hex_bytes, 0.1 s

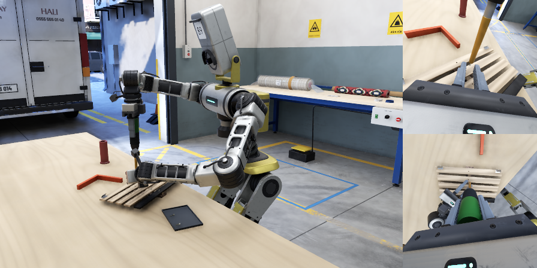R -262 306 1259, 0 100 0, 14 0 99, 37. L -256 488 1246, -34 44 83, 93 0 38, 18. Base. Camera 1306, 0 24 97, 100 1 0

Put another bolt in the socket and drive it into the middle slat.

7AD7CC83B800800800FFF7B58307E9806781801D6D800800800
